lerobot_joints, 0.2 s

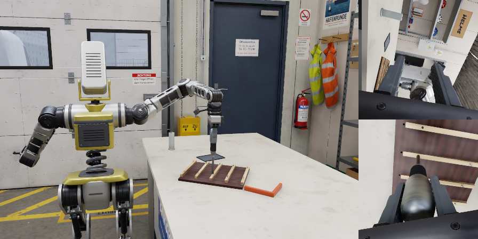R joints 149 58 38 98 64 83 112, -168 -557 965, -1 0 -100, 99 -17 -1, 35. L joints 22 29 -10 111 -65 71 35, 400 73 971, 0 -100 0, 0 0 100, 40. Torso joints 309. Base. Camera -1454 -124 1301, 96 -20 -17, -20 -98 0
{"right_j1.pos": 149.5, "right_j2.pos": 58.2, "right_j3.pos": 37.9, "right_j4.pos": 98.0, "right_j5.pos": 63.6, "right_j6.pos": 83.3, "right_j7.pos": 111.6, "right_grip.pos": 32, "left_j1.pos": 21.7, "left_j2.pos": 29.4, "left_j3.pos": -10.5, "left_j4.pos": 110.6, "left_j5.pos": -64.9, "left_j6.pos": 71.4, "left_j7.pos": 35.3, "left_grip.pos": 36, "t1.pos": 309.2, "forward.pos": 0.0, "left.pos": 0.0, "turn_left.pos": 0.0}

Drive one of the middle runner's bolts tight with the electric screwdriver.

{"right_j1.pos": 149.7, "right_j2.pos": 58.6, "right_j3.pos": 38.3, "right_j4.pos": 98.0, "right_j5.pos": 63.9, "right_j6.pos": 82.9, "right_j7.pos": 111.6, "right_grip.pos": 23, "left_j1.pos": 21.8, "left_j2.pos": 29.4, "left_j3.pos": -10.6, "left_j4.pos": 110.7, "left_j5.pos": -65.0, "left_j6.pos": 71.3, "left_j7.pos": 35.6, "left_grip.pos": 36, "t1.pos": 309.0, "forward.pos": 0.0, "left.pos": 0.0, "turn_left.pos": 0.0}
